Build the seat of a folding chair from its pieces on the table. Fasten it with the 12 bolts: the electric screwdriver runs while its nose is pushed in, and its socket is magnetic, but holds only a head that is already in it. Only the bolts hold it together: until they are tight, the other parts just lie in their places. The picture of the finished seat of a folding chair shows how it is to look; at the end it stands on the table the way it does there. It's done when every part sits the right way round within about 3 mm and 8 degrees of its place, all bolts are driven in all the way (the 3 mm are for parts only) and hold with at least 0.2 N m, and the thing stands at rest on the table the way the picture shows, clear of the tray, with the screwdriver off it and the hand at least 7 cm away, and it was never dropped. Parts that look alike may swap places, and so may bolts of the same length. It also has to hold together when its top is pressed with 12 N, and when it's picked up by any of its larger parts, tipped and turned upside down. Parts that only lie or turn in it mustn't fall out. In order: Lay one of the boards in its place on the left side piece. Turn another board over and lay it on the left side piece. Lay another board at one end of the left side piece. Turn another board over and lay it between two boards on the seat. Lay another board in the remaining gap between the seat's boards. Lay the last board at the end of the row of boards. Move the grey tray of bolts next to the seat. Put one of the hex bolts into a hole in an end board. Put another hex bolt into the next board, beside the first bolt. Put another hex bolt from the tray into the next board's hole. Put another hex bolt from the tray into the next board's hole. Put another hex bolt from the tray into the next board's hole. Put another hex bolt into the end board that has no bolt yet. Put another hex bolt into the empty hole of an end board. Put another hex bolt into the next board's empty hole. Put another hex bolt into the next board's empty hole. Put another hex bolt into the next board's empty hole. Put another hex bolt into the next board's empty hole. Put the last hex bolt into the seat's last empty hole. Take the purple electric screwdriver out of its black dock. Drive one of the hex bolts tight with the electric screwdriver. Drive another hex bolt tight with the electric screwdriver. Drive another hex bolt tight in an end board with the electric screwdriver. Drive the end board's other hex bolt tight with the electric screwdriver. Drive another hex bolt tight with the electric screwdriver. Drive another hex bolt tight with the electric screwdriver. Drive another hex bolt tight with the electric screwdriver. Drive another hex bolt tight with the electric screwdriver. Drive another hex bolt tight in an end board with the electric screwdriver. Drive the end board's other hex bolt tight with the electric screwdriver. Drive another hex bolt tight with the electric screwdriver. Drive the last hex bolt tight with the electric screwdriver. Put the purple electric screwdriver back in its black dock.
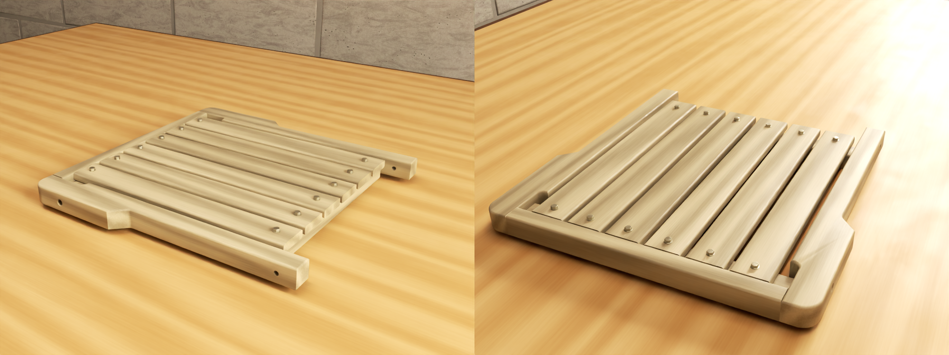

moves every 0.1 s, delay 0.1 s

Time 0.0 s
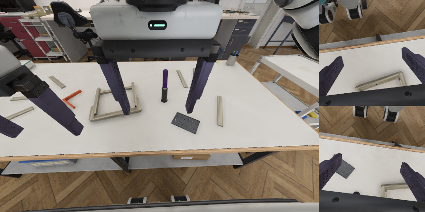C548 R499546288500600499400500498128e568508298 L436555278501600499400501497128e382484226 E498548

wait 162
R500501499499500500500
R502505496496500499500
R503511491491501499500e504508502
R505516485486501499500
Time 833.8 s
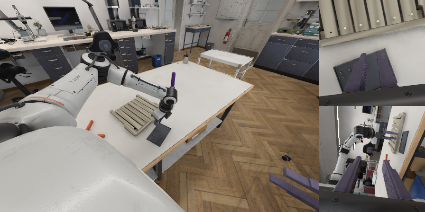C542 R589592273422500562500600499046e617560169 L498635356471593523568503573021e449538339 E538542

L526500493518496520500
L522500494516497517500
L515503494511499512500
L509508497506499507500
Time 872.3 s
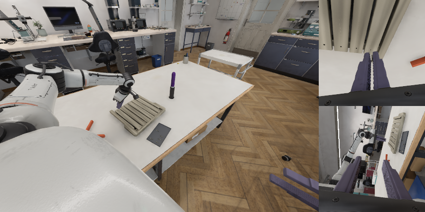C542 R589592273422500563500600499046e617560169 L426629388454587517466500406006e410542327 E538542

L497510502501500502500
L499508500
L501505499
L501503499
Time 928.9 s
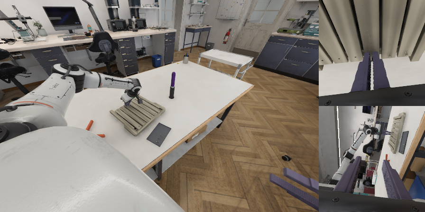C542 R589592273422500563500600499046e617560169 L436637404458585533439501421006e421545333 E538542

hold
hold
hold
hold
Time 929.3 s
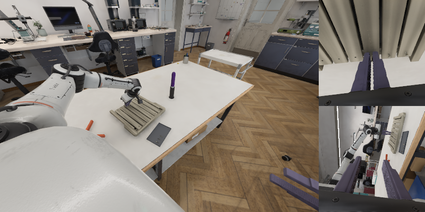C542 R589592273422500563500600499046e617560169 L436637404458585533439501421006e421545333 E538542

hold
hold
hold
hold
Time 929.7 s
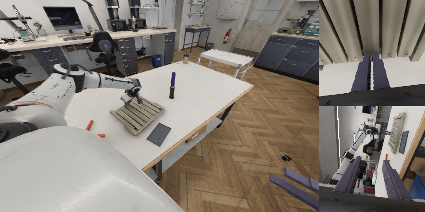C542 R589592273422500563500600499046e617560169 L436637404458585533439501421006e421545333 E538542

hold
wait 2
L500501500
hold
L500501500
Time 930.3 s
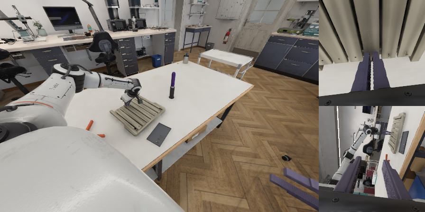C542 R589592273422500563500600499046e617560169 L436637404458585533439501421006e421545333 E538542

L500501500500500500507
hold
hold
hold
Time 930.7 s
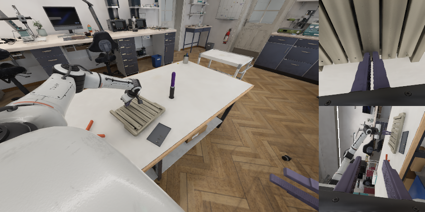C542 R589592273422500563500600499046e617560169 L436638404458585533439501421013e421545333 E538542

hold
hold
hold
hold
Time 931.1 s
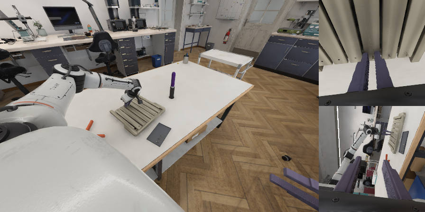C542 R589592273422500563500600499046e617560169 L436638404458585533439501421013e421545333 E538542

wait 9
L500499500
L502492499499502500500
L505483497498506499505
L512485490495513497500
L519492484491521495500
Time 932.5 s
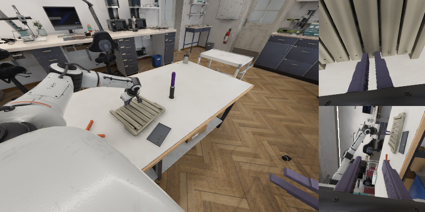C542 R589592273422500563500600499046e617560168 L437634403460585534436500424013e419543332 E538542

L524499481489526494500
L525502479489527493500
L525502477488527494500e487495493
L525502477487528495500
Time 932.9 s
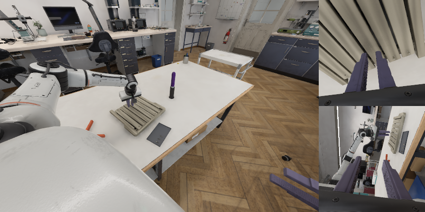C542 R589592273422500563500600499046e617560169 L447632395480593531412498452018e410541328 E538542

L525502477487528496500
L523502475487528497500
L523502475487528499500
L522502476487528501500
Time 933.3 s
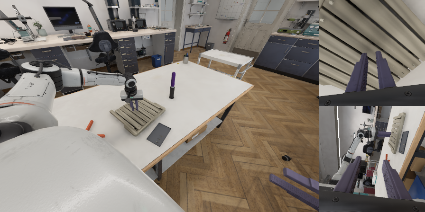C542 R589592273422500563500600499046e617560169 L458633385497598518400498494018e408540326 E538542

L521501476487528503500
L520501475487528504500e522498512
L520501475487528505500
L519501477488528506500
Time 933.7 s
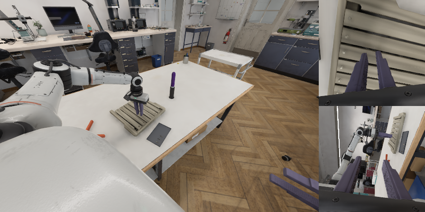C542 R590592273422500563500600499046e617560169 L468634373496600497409498542018e418541332 E538542

L518502477489527507500
L518500478490527508500
L518500479491528510500
L517500479493528511500e540500509
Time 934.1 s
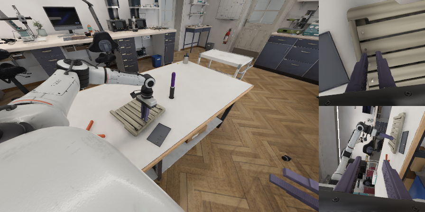C542 R589593273422500563500600499046e617560169 L476635364483597486431498572018e428542335 E538542

L517500480494528511500
L517499481494528512500
L517500481495527513500
L517499481497527513500
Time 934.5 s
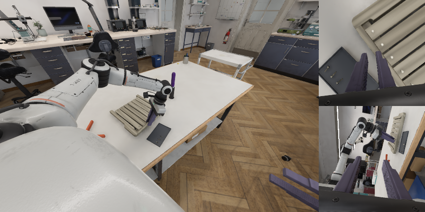C542 R589593273422500563500600499046e617560169 L485635354457590490473499596018e451543338 E538542

L517499482499528512500e542500497
L518499484501528512500
L519499485502527513500
L520499485503527513500
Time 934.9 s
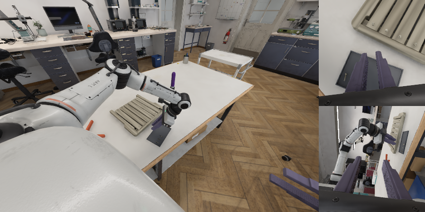C542 R589592273422500562500600499046e617560169 L492634347442581508511498599018e464543337 E538542

L519500486503526512500
L519501487503525511500
L515505489502520509500
L511507493502513506500
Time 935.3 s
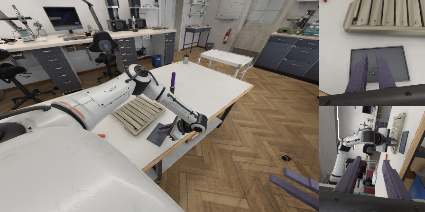C542 R589592273422500563500600499046e617560169 L500634341437568536550500587018e482546331 E538542

L505509497501506503500
L501509499e506503496
L500507500
L500505500500500499500
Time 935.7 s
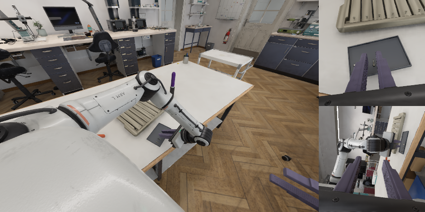C542 R589592273422500563500600499046e617560169 L503638339437563545560502580018e488549328 E538542

hold
hold
hold
hold
hold
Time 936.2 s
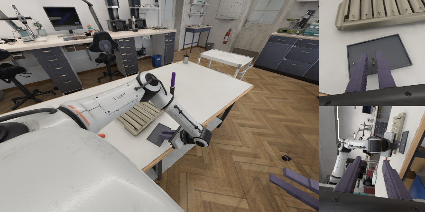C542 R589592273422500563500600499046e617560169 L503639339438564545560501580018e488550328 E538542

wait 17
L500501500500500500496
L500505501500498500500
L500510501500496500500
L501510501500496500500
L501508501
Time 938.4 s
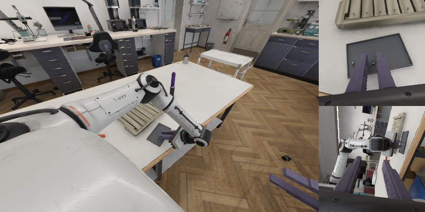C542 R589592273422500563500600499046e617560169 L503641339436564543557502582014e488552327 E538542

L500506500
L500504500
hold
L500501500500500500503
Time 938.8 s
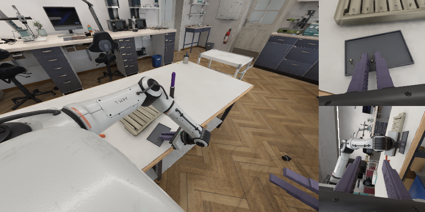C542 R589592273422500563500600499046e617560169 L503644339436564542556501583014e489554326 E538542

L500501500500500500496
hold
hold
hold
L500501500499500500497
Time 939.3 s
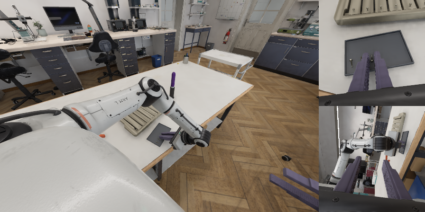C542 R589592273422500563500600499046e617560169 L503644339435563543556501583010e489554326 E538542

hold
L500501500500500499497
hold
hold
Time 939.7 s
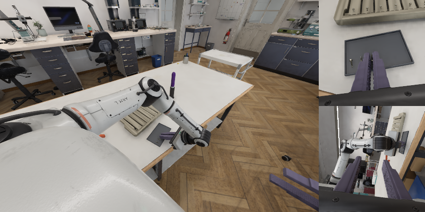C542 R589592273422500563500600499046e617560169 L503644339436564542556502583006e489554326 E538542

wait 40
L499499500
L499489501
L498478503499499499500
L490475510498495494500
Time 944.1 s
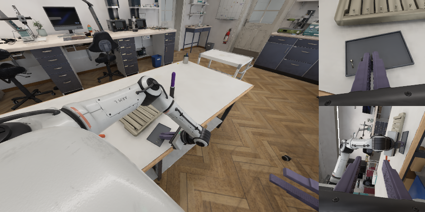C542 R589592273422500563500600499046e617560169 L503642339436564542556501583006e488552327 E538542

L481479519496492489500
L474487525494489485500
L471494528494487483500e437479518
Re500500500 L470498530494486482500
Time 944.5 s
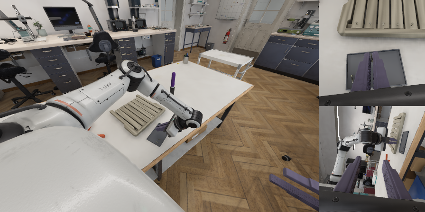C542 R589592273422500563500600499046e617560169 L496633347443576532547498588006e471542336 E538542

L470500532493486482500
L470500531493487482500e436494498
L471497532494487482500
L471499532495487482500
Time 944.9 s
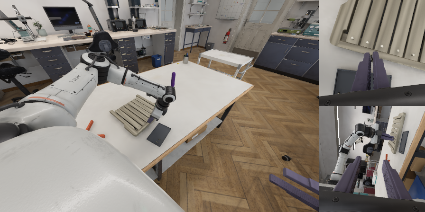C542 R590593273422500563500600499046e617560169 L482633360462591513526497596006e441538338 E538542

L471499533497487481500
L471498534499487481500
L471498534500487481500
L472497535501487481500
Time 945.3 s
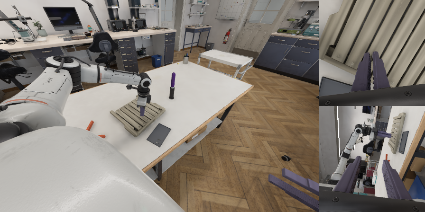C542 R589593273422500563500600499046e617560169 L469632375488599502506498600006e419539332 E538542

L472497536503487481500
L472496536504487481500
L472496536504486481500
L472495536504486481500
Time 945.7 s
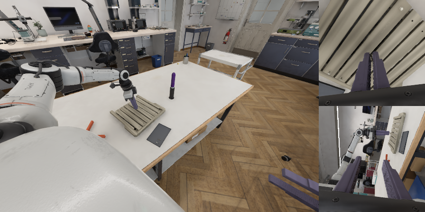C542 R589593273422500563500600499046e617560169 L456631391517598506485497599006e407541326 E538542

L472495536504487482500
L474497533504488483500
L478501529504490485500
L485506520503493490500
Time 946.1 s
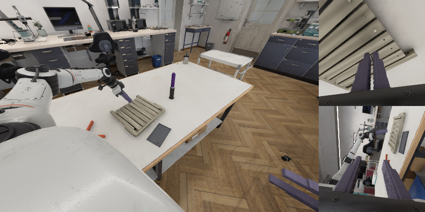C542 R589593273422500563500600499046e617560169 L444629406541590517465499594006e405544324 E538542

L493511510501496495500
L497511504
L499509501
L500506500
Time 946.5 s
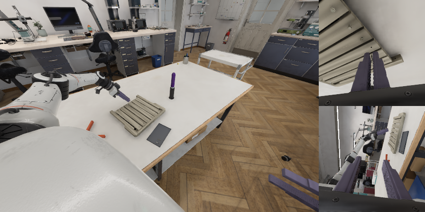C542 R589593273422500563500600499046e617560169 L439633412549585522458501591006e409549326 E538542

L500504500
hold
hold
hold
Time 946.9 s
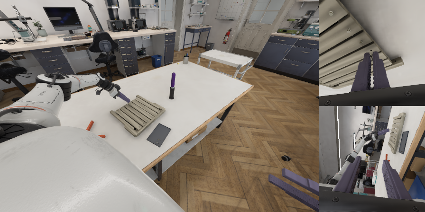C542 R589593273422500563500600499046e617560169 L439635412548585522458501591006e410550326 E538542

L500500500
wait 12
L500501500
L500504500
L500507500
L500507500
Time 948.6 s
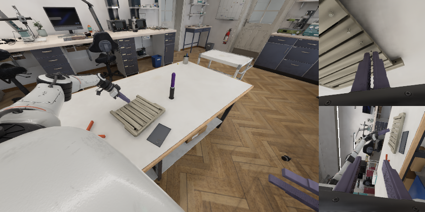C542 R589593273422500563500600499046e617560169 L439636412548585522458501591006e410551327 E538542

L500505500
hold
L500502500
hold
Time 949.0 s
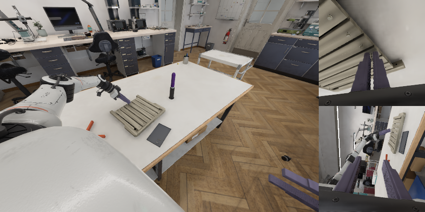C542 R589593273422500563500600499046e617560169 L439638412548585522458501591006e411552327 E538542

L500501500
L500501500
L500502500
hold
hold
L500503500
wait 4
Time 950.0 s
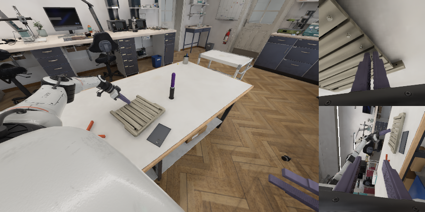C542 R589593273422500563500600499046e617560169 L439638412549585522458501591006e412553327 E538542

hold
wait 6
L500502500
L500500500
hold
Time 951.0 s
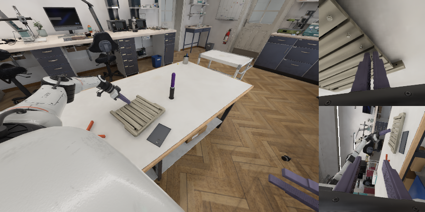C542 R589593273422500563500600499046e617560169 L439638412549585522458501591006e412553327 E538542

hold
hold
hold
L500501501
L500501500
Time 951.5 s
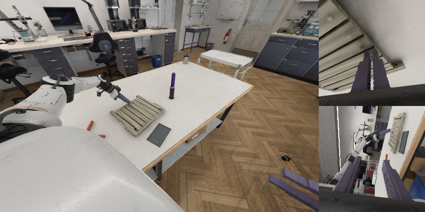C542 R589593273422500563500600499046e617560169 L439638412548585522458501591006e411552327 E538542

L500502500
hold
hold
hold
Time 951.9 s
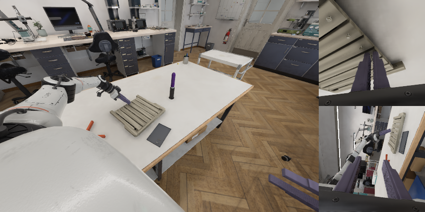C542 R589593273422500563500600499046e617560169 L439639412548585522458501591006e412553327 E538542

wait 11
L500501500
hold
L500501500500500500507
hold
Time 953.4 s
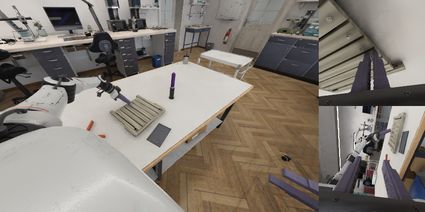C542 R589593273422500563500600499046e617560169 L439639412548585522458501591006e412553327 E538542

hold
hold
hold
hold
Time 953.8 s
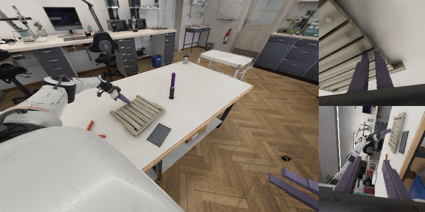C542 R589593273422500563500600499046e617560169 L439639412548585522458501591013e412553327 E538542

hold
hold
hold
hold
